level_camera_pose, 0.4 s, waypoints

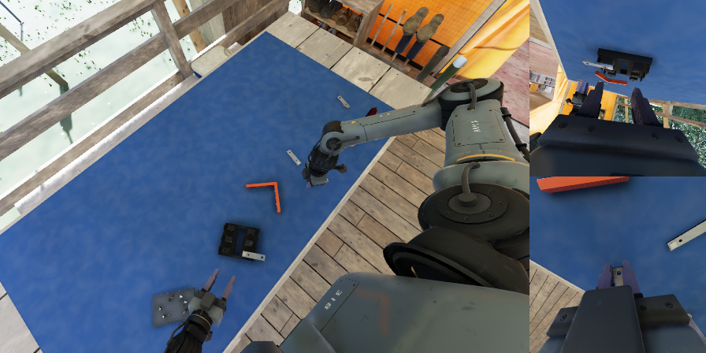R 182 805 289, -4 100 -3, -17 3 98, 19. L -132 754 -60, 32 58 75, -94 8 34, 49. Base. Head -43 69. Camera 867, 0 93 36, 100 0 0
R545701322496600497483503598019 L467688235532558575406508534049 B500500500 E500500

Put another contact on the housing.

R528693304467589469472523593008 L469684240553536577415522548050
